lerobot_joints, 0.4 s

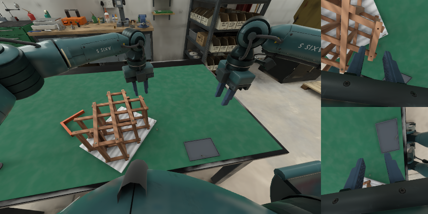R joints 111 65 -100 114 -78 95 139, 399 -290 272, -1 0 -100, -100 0 1, 38. L joints 99 6 -97 63 -80 88 70, 540 2 231, 0 0 -100, 24 -97 0, 34. Torso joints 386. Base. Head -9 45. Camera 110 -13 556, 70 -12 -71, -16 -99 0
{"right_j1.pos": 111.3, "right_j2.pos": 65.3, "right_j3.pos": -100.1, "right_j4.pos": 114.3, "right_j5.pos": -78.0, "right_j6.pos": 94.8, "right_j7.pos": 138.8, "right_grip.pos": 34, "left_j1.pos": 98.5, "left_j2.pos": 5.9, "left_j3.pos": -97.1, "left_j4.pos": 62.9, "left_j5.pos": -79.6, "left_j6.pos": 88.4, "left_j7.pos": 70.0, "left_grip.pos": 31, "t1.pos": 385.6, "forward.pos": 0.0, "left.pos": 0.0, "turn_left.pos": 0.0, "pan.pos": -9.5, "tilt.pos": 44.9}

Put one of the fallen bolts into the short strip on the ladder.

{"right_j1.pos": 111.3, "right_j2.pos": 65.5, "right_j3.pos": -100.1, "right_j4.pos": 114.3, "right_j5.pos": -78.0, "right_j6.pos": 94.7, "right_j7.pos": 138.6, "right_grip.pos": 34, "left_j1.pos": 98.5, "left_j2.pos": 5.7, "left_j3.pos": -97.2, "left_j4.pos": 62.7, "left_j5.pos": -79.6, "left_j6.pos": 88.5, "left_j7.pos": 70.1, "left_grip.pos": 31, "t1.pos": 385.6, "forward.pos": -2.1, "left.pos": -7.4, "turn_left.pos": 0.0, "pan.pos": -9.5, "tilt.pos": 44.9}
